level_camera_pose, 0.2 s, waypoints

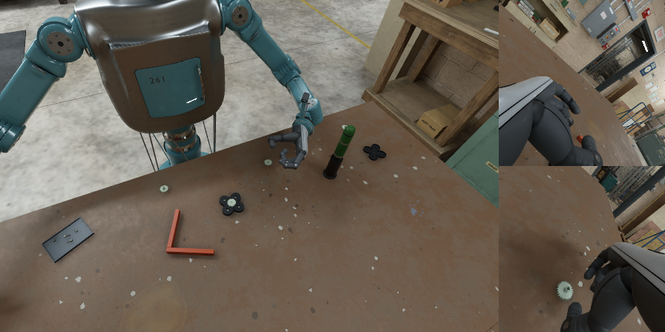R -665 722 123, 0 100 0, -1 0 -100, 26, tips 16 18 106, 16 75 107, 6 44 75. L 83 553 468, -90 0 -43, -42 -18 89, 25, tips 16 -19 106, 16 -74 107, 6 -44 74. Base. Camera 744, 2 79 61, 100 -3 0
R334681281500600500499500400026t500500500i500500500m500500500 L521638367410500457458482589025t500500500i500500500m500500500 B500500500

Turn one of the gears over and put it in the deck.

R334681281500600500499500400025t500501500i500499500m500500499 B500501500
